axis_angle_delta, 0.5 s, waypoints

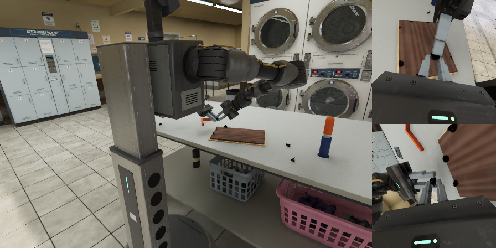R 498 -13 116, 0 77 -64, 0 -64 -77, 14. L 500 12 100, 0 -87 -50, -100 0 0, 20. Base. Camera -520 -654 492, 70 63 -32, 66 -75 -5

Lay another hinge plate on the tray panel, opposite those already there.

right position: 0.0 0.0 0.0; gripper: 0.0
left position: 0.0 0.0 0.1; gripper: 3.5
base: 0.0 0.0 0.0
